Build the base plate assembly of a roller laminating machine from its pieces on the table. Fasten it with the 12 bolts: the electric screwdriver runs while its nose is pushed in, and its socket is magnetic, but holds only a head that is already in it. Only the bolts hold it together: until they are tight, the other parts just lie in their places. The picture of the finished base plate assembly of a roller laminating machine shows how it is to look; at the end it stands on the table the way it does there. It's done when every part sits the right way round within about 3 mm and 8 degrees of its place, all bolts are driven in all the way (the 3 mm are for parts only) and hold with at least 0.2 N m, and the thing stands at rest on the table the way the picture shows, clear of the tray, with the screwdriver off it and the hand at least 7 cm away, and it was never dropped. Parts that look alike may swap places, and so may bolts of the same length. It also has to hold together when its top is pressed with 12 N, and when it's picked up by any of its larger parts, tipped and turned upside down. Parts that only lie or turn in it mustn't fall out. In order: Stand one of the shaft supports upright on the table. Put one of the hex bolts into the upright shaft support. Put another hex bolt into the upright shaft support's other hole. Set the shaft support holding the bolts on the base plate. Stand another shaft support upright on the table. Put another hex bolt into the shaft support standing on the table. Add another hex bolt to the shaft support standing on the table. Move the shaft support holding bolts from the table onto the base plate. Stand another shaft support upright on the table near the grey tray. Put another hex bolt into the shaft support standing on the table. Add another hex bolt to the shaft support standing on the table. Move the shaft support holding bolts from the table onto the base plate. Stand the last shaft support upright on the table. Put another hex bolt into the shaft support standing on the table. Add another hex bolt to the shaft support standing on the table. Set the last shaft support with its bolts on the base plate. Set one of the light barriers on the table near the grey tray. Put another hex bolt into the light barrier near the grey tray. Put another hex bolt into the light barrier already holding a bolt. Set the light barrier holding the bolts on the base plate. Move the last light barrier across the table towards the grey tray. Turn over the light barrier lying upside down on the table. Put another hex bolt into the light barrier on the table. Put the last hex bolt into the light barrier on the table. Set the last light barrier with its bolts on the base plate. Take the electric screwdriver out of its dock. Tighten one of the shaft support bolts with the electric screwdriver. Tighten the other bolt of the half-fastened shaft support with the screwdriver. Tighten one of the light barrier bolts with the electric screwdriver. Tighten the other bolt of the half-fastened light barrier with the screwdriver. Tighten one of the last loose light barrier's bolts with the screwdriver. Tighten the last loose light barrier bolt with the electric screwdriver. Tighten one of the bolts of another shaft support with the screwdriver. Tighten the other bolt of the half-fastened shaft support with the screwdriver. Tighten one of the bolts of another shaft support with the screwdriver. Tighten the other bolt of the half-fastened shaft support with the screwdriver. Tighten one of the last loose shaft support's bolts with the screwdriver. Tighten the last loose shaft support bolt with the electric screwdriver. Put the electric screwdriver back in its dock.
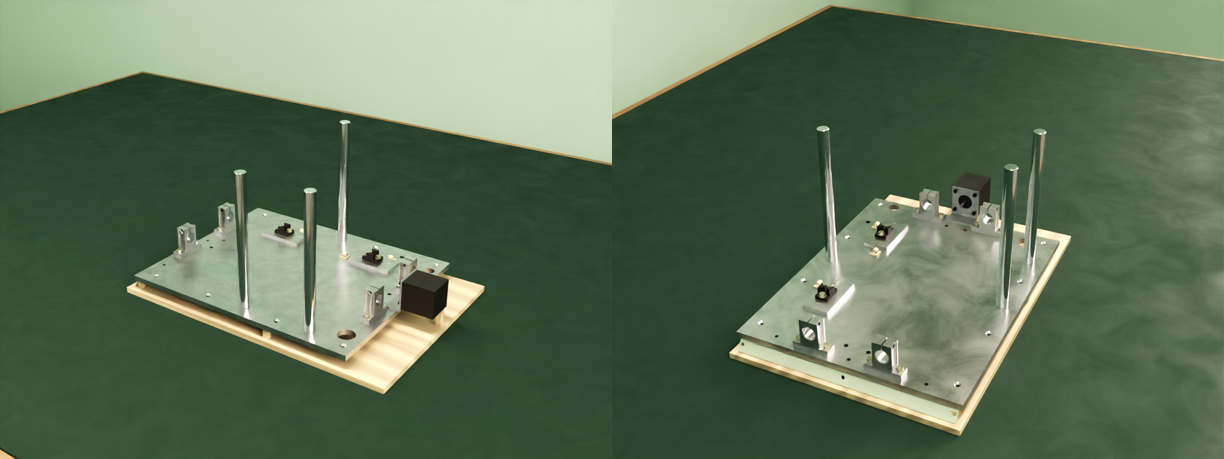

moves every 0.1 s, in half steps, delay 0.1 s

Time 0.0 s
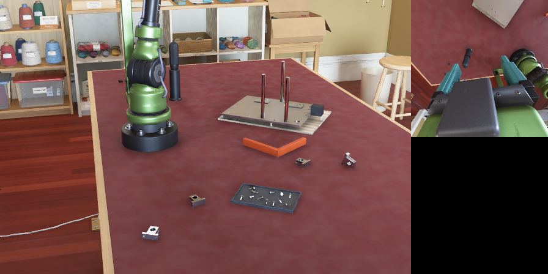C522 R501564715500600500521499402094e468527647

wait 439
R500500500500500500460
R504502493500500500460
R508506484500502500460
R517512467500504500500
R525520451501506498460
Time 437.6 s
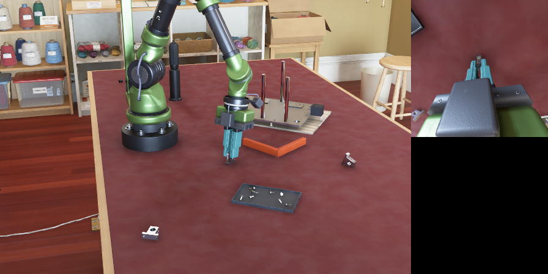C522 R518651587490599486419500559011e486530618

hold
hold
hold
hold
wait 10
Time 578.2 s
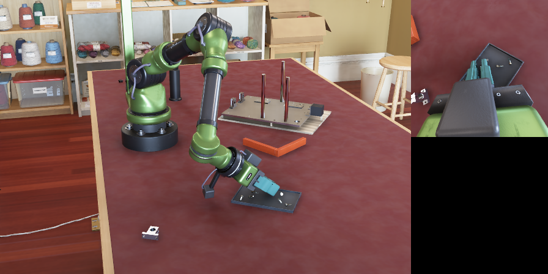C522 R541653541572562531539500408011e506565580

R500502500
hold
R499502502500500500497
hold
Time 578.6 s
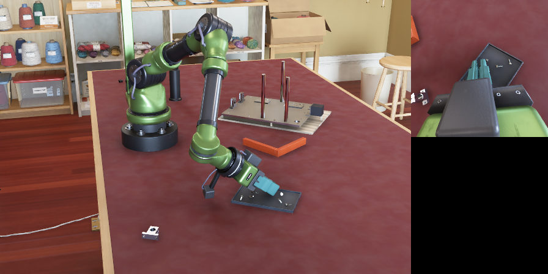C522 R541653541572562531539500408006e506565580

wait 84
R500500500
R500496500
R502488501
R502478501500500503500
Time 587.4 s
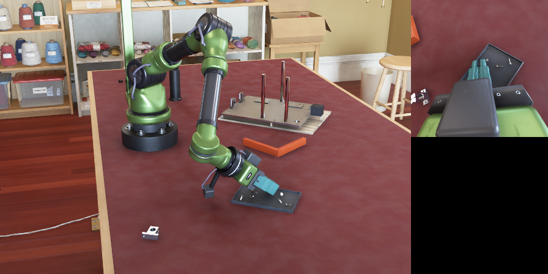C522 R542652541572562531539500408006e506564581

R502466507504498508500
R502454517507498513500
R500444531511496524500
R499436546512494536500
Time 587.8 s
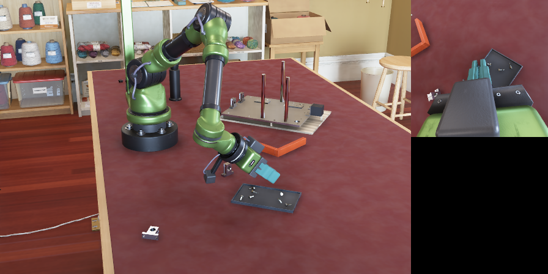C522 R542641546562569536540511409006e506557587

R496434559515492545500
R491438565514492553500e508462566
R484444567510490557500
R477450569505486561500
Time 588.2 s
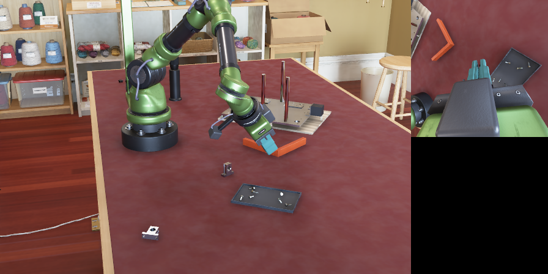C522 R540629558534583544538531413006e507548601

R471464564498484560500
R467480556487482557500
R462498547478478552500
R460514540471474546500
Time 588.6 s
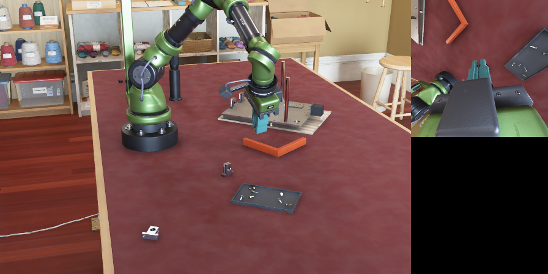C522 R531624571487593535534537414006e509545616

R459530531461470538500
R461542522458466530500
R464556512455464523500
R469568506453464516500
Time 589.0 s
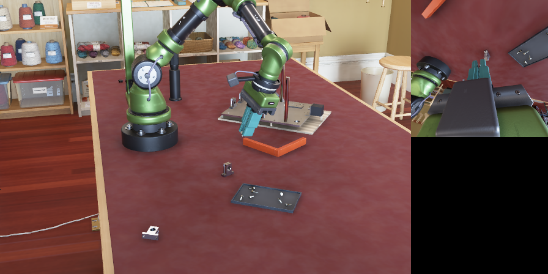C522 R524633575465594504547521414006e513547636

R477570502458466510500
R486568501467470506500
R493558499475478503500
R497544500484484500500
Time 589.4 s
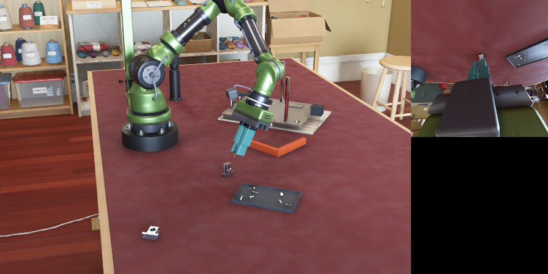C522 R521648575464588470565502424006e516555652

R499528502493492499500
R500514500
R500506500
R502502501500500500500
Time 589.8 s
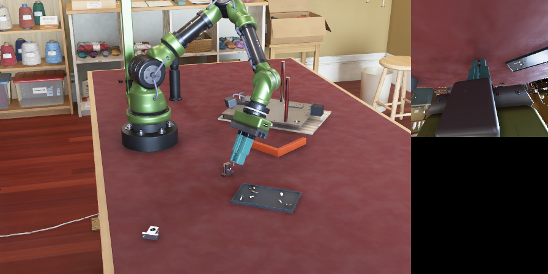C522 R521651575464588468567500426006e517557653

hold
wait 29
R498500499
R497502497
R497502495
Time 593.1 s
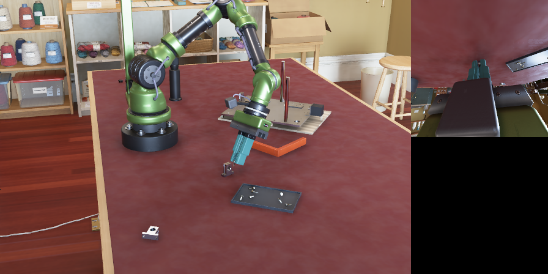C522 R521651575464588468567500426006e518557653

R495504493
R494504492500498500500
R492506494
R495506493
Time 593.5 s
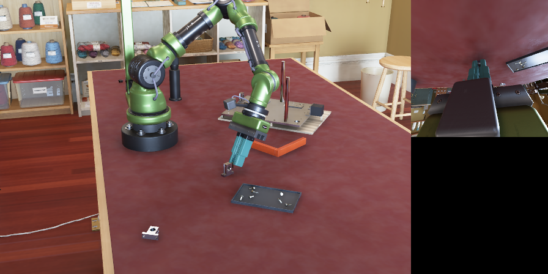C522 R519652573465588467568500427006e518558652

R498506496
R498506499
R500504500
R502504501
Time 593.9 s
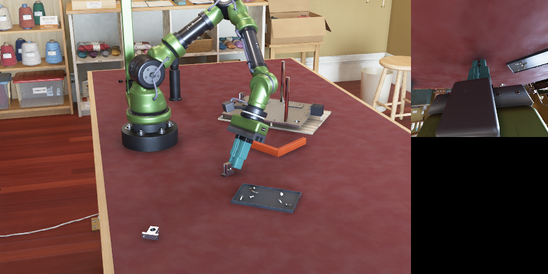C522 R519653573465588467568500427006e519558652

R499502502
hold
hold
R500502500
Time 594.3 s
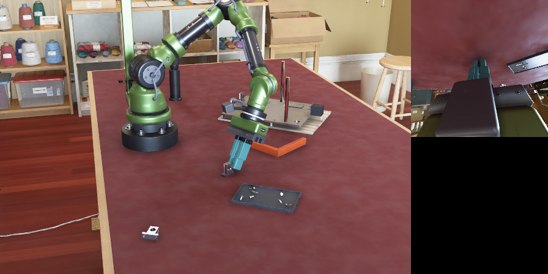C522 R519653573465588467568500427006e519558652

R501502498
hold
R503500500
R502500501
hold
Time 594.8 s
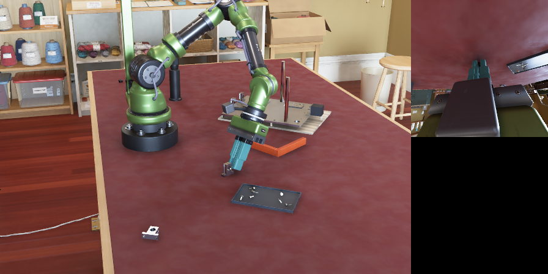C522 R519654573465588467568500427006e519559652

R499502502
hold
hold
hold
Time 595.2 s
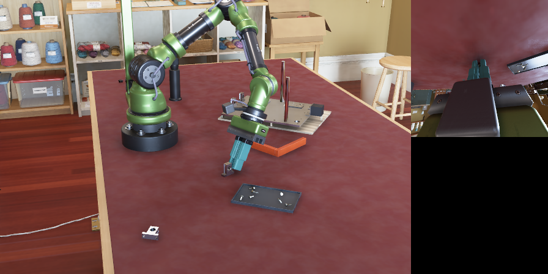C522 R519654573465588467568500427006e519559652

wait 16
R500502500
R500504500500500500506
R500504500
hold
hold
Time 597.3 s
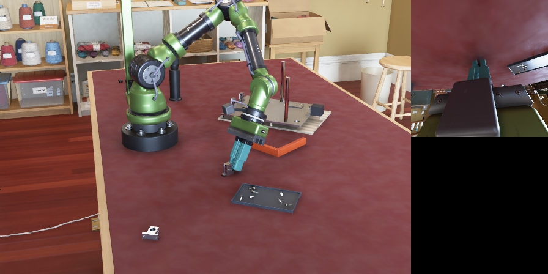C522 R519655573465588467568500427006e519559652

hold
hold
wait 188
R500496500
R502492501
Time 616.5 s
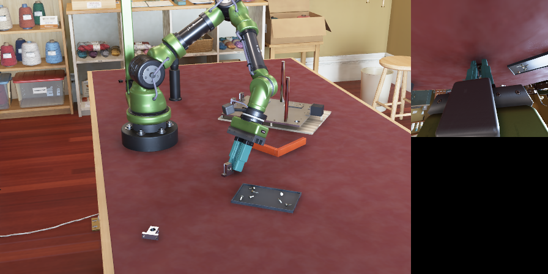C522 R519654573465588467568500427012e519559652

R503484503
R506478502500500500503
R510472500501502498500
R519470495505504497500
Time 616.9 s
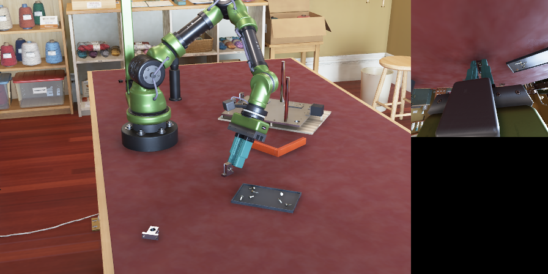C522 R520651574465588468568500426014e517557653

R532470482510508490496
R542474470515512484500
R552482455519518480500
R558490441523520475506
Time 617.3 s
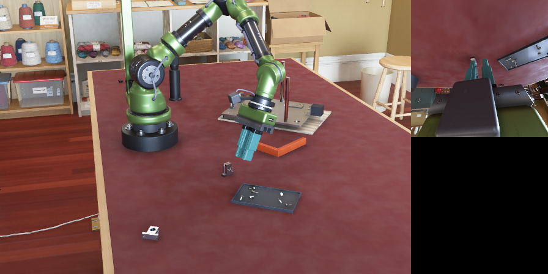C522 R529644568472594480561502421015e518553641

R558496429524520471500
R556500425523520465500
R552500421522518464500
R547500417520518462500
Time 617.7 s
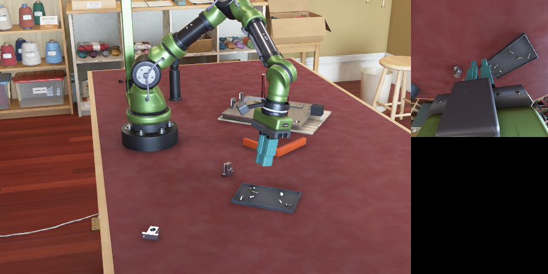C522 R539644554490599498550504413011e519555618

R540506414517516460500
R534512414514516460500
R526512421512514463500
R516514433509510466500
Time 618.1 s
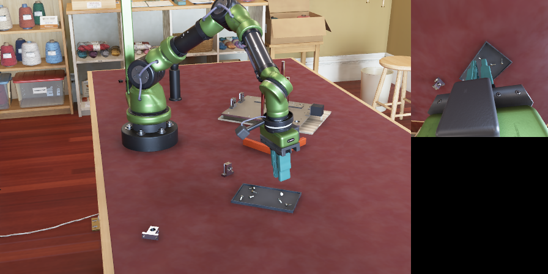C522 R548645536518598511540503408011e515560596

R509514448506508474500
R505514463504506483500
R502512481
R501508493
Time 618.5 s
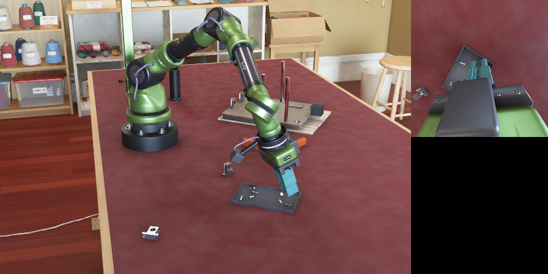C522 R549648526534593514536501407011e511564587

hold
hold
hold
hold
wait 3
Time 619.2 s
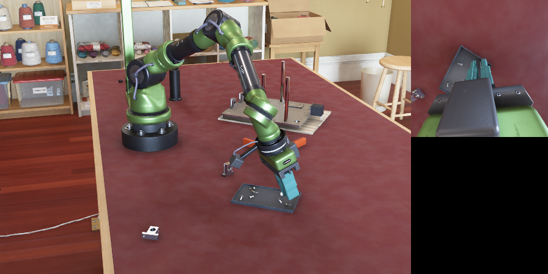C522 R549649526534593513536500407011e511564587

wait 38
R500500500501500496500
R500502500504500488500
R500504500509498479500
R500506500514498467500
R500506500516498459500e472516459
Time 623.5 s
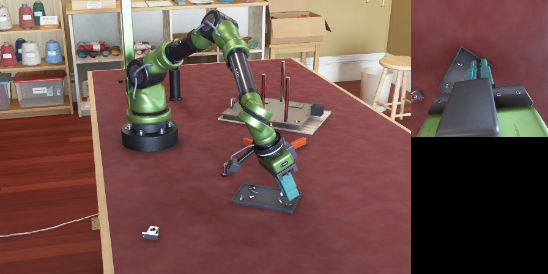C522 R550649526544588518537501407011e507564582

R498506499517496457500e477530458
R497508497516496459500e482536459
R497508497512498466500e484536466
R498508499509498476500
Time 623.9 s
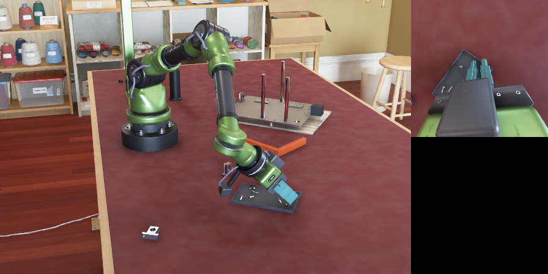C522 R549651526569566529539500408011e503571574

R501510498e500522490
R500510500
R500508500500500500500e512510504
R500504500
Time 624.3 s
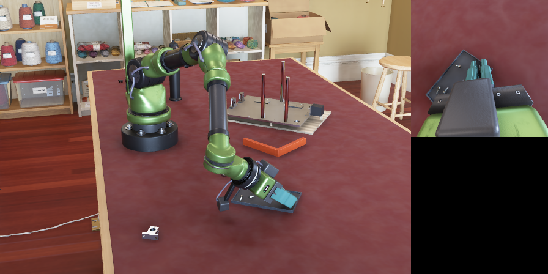C522 R549653525572562531539500408011e504575572

hold
R499502502500500500497
hold
hold
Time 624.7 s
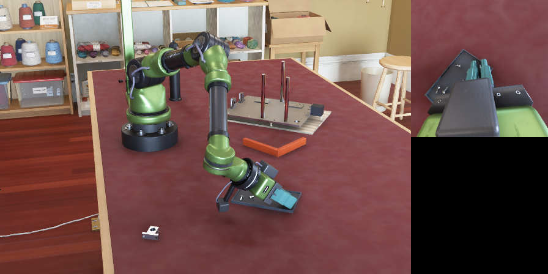C522 R549653526573561531539500408007e504575572

hold
R500502500500500500497
hold
hold
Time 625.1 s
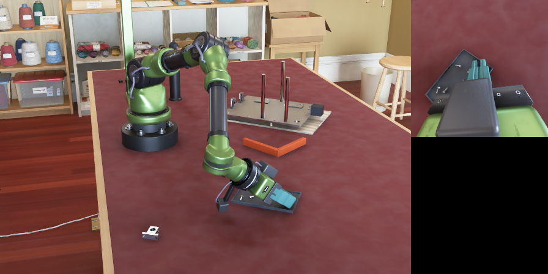C522 R549653526573561531539500408006e504575572

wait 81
R500500500
R500494500e509502508
R500486500
R499476502500500503500
R494460508499500504500
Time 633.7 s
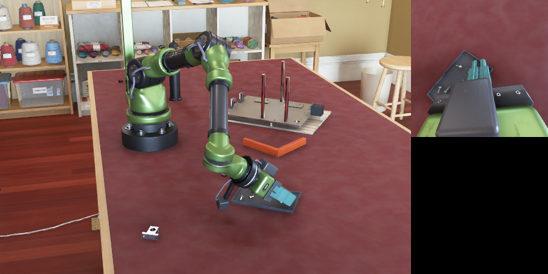C522 R549649526572562531539500408006e505574574

R490446515498498506500
R484438523497492510500
R478434531496482515500
R471438538492470519500
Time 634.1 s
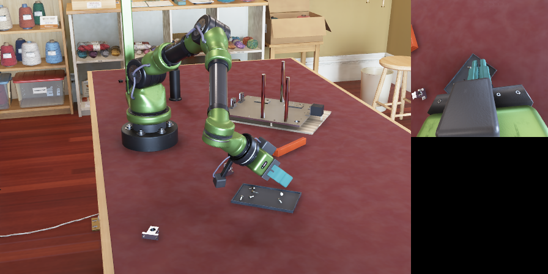C522 R545637530565568534545501411006e504563580

R469444542490458525500
R466452542489450527500
R464458541486444527500
R466464539484442523500
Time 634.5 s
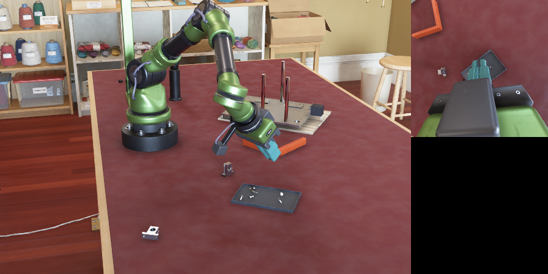C522 R537626540533583545576505435006e505557586

R468466536484442520500
R468472533485440519500
R466476532485440516500
R468480530483440512500e524488553
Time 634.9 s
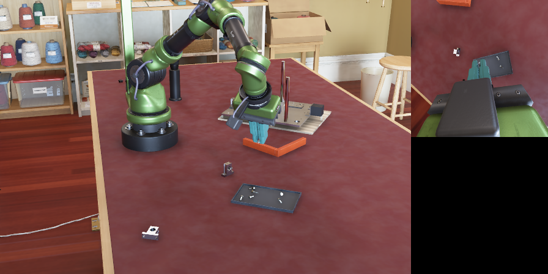C522 R530620547503590543596510472006e508553595

R470482527482440509500
R472486521483438505500
R472490518485438503500
R473496517484438500500
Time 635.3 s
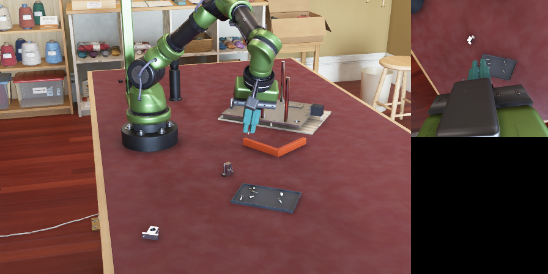C522 R524617552484595528598512516006e512550607

R477498515485438496500
R479502514486438491500
R480504512488440490500
R481508510489440488500
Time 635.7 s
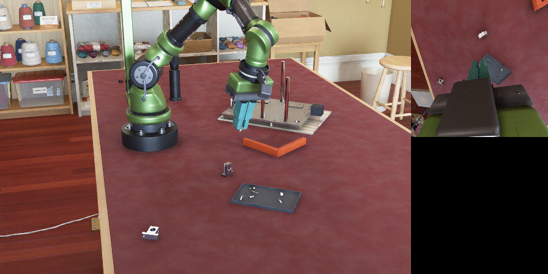C522 R520617554481597512585510551006e510545620

R484510510489438486500
R486514511491438482500
R486516511494440482500
R487520510496440479500
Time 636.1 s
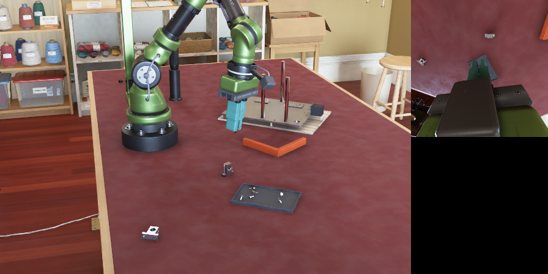C522 R517620556491600499555506583006e502538627

R488522511498440477500
R488526511499440476500
R490528512499440476500
R488530511500442474500
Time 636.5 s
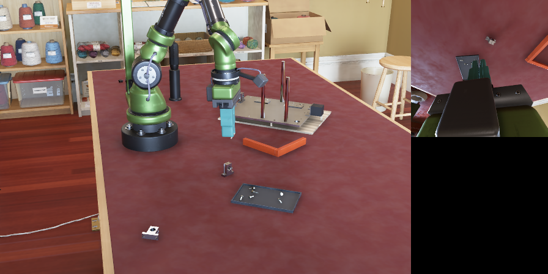C522 R514627559512599499510500600006e490531625

R488532511503442474500
R487538510506442474500
R487542510507440475500
R487548510507440475500
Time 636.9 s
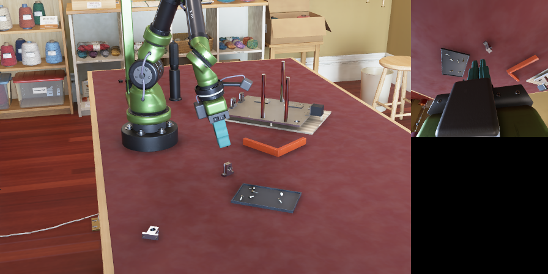C522 R511635561528595513467497594006e487531616

R487554510507442475500
R488558508508450478500
R492556506507458482500
R495546503504468488500
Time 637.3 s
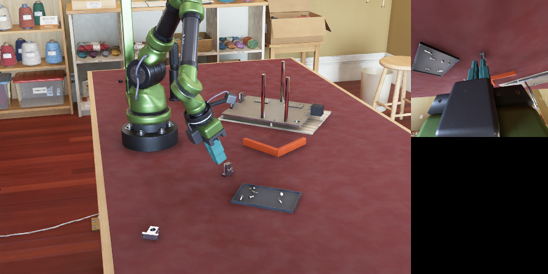C522 R509646563535590528439499579006e493539601

R496534502504480493500
R496520502
R497510500
R498504499500500500500
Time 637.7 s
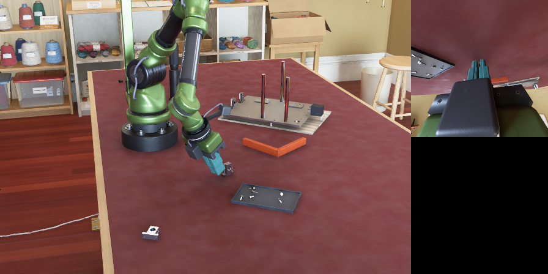C522 R509651563535588533432500573006e496542596

hold
R500500500
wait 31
R502502501
R503502503
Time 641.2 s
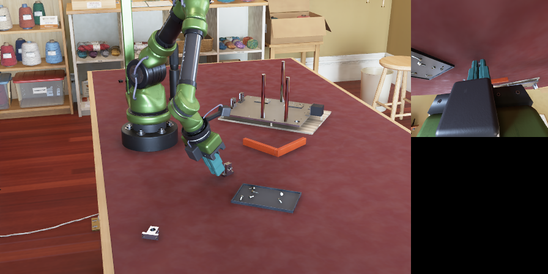C522 R509651563535588533432500573006e496543596

R506504505
R508504506
R508504506
R508504506
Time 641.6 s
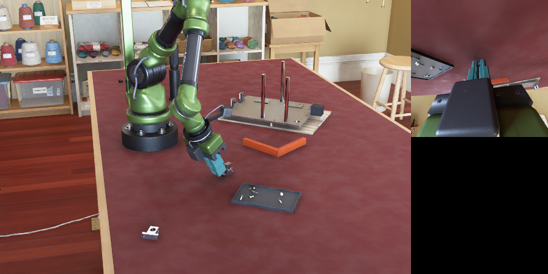C522 R510652564535588533432500573006e496543596

R505506504
R500506503
R499504502
R500504500
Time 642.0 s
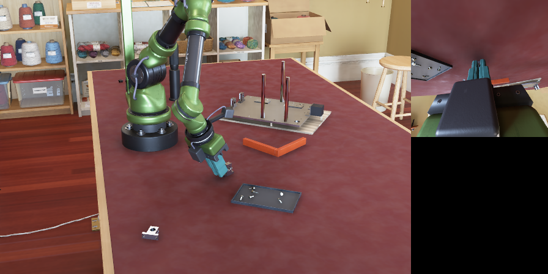C522 R510653565535588533432500573006e497543596

hold
R501502498
R502502501
hold
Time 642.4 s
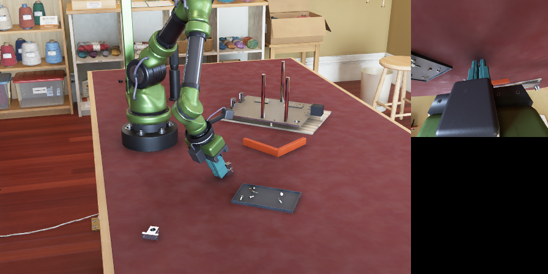C522 R511653565535588533432500573006e497544596

R500500503
R499500502
hold
R498502499
hold
